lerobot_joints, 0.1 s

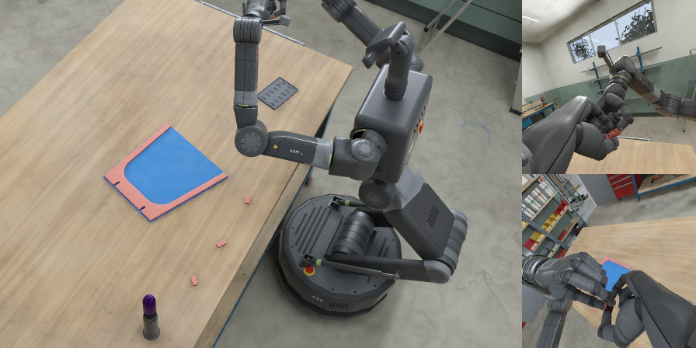R joints 107 23 -44 76 107 -90 75, 487 -5 453, -52 73 -45, 84 34 -41, 13, tips 17 27 106, 17 67 107, 6 45 63, -10 43 56, -22 42 51. L joints 100 21 -33 84 100 -77 14, 493 -2 467, -12 -62 -77, -50 71 -49, 7, tips 15 -31 125, 16 -62 125, 6 -44 74, -10 -40 66, -21 -39 60. Torso joints 181. Base. Camera 12 1375 1631, 17 -57 -80, -89 -43 12
{"right_j1.pos": 106.9, "right_j2.pos": 23.1, "right_j3.pos": -43.9, "right_j4.pos": 76.3, "right_j5.pos": 107.0, "right_j6.pos": -90.4, "right_j7.pos": 75.5, "right_grip.pos": 14, "right_thumb_x.pos": 17.0, "right_thumb_y.pos": 27.4, "right_thumb_z.pos": 106.5, "right_index_x.pos": 17.3, "right_index_y.pos": 66.7, "right_index_z.pos": 107.4, "right_middle_x.pos": 6.0, "right_middle_y.pos": 44.7, "right_middle_z.pos": 62.8, "right_ring_x.pos": -9.8, "right_ring_y.pos": 43.2, "right_ring_z.pos": 55.8, "right_little_x.pos": -21.8, "right_little_y.pos": 41.9, "right_little_z.pos": 50.9, "left_j1.pos": 99.6, "left_j2.pos": 20.9, "left_j3.pos": -32.5, "left_j4.pos": 83.8, "left_j5.pos": 99.5, "left_j6.pos": -77.3, "left_j7.pos": 14.1, "left_grip.pos": 7, "left_thumb_x.pos": 14.8, "left_thumb_y.pos": -31.1, "left_thumb_z.pos": 124.8, "left_index_x.pos": 15.5, "left_index_y.pos": -62.4, "left_index_z.pos": 125.4, "left_middle_x.pos": 6.4, "left_middle_y.pos": -43.6, "left_middle_z.pos": 74.2, "left_ring_x.pos": -10.0, "left_ring_y.pos": -39.9, "left_ring_z.pos": 65.7, "left_little_x.pos": -21.2, "left_little_y.pos": -38.9, "left_little_z.pos": 59.7, "t1.pos": 181.4, "forward.pos": 0.0, "left.pos": 0.0, "turn_left.pos": 0.0}

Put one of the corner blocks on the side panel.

{"right_j1.pos": 106.9, "right_j2.pos": 23.1, "right_j3.pos": -43.9, "right_j4.pos": 76.3, "right_j5.pos": 107.0, "right_j6.pos": -90.3, "right_j7.pos": 75.5, "right_grip.pos": 0, "right_thumb_x.pos": 17.3, "right_thumb_y.pos": 32.7, "right_thumb_z.pos": 104.5, "right_index_x.pos": 17.9, "right_index_y.pos": 61.3, "right_index_z.pos": 105.5, "right_middle_x.pos": 6.0, "right_middle_y.pos": 44.7, "right_middle_z.pos": 62.7, "right_ring_x.pos": -9.9, "right_ring_y.pos": 43.4, "right_ring_z.pos": 55.6, "right_little_x.pos": -21.4, "right_little_y.pos": 41.8, "right_little_z.pos": 51.1, "left_j1.pos": 99.2, "left_j2.pos": 20.9, "left_j3.pos": -32.6, "left_j4.pos": 84.3, "left_j5.pos": 99.3, "left_j6.pos": -77.0, "left_j7.pos": 14.3, "left_grip.pos": 7, "left_thumb_x.pos": 14.8, "left_thumb_y.pos": -31.2, "left_thumb_z.pos": 124.8, "left_index_x.pos": 15.3, "left_index_y.pos": -62.9, "left_index_z.pos": 125.5, "left_middle_x.pos": 6.4, "left_middle_y.pos": -43.5, "left_middle_z.pos": 74.2, "left_ring_x.pos": -10.0, "left_ring_y.pos": -39.9, "left_ring_z.pos": 65.7, "left_little_x.pos": -20.5, "left_little_y.pos": -39.2, "left_little_z.pos": 59.3, "t1.pos": 181.4, "forward.pos": 0.0, "left.pos": 0.1, "turn_left.pos": 0.0}
